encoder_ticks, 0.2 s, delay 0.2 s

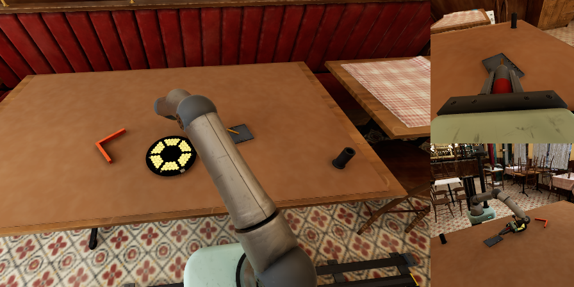R joints -24 63 2 64 -50 104 -40, 597 77 62, -21 -90 -37, -97 23 0, 30. Torso joints 405. Base. Camera 9 141 652, 63 -7 -77, -12 -99 0
1779,2767,2072,2778,1475,3234,1598,30,405,0,0,2048

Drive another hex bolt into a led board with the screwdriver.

1785,2742,2071,2848,1479,3202,1630,0,405,0,0,2048
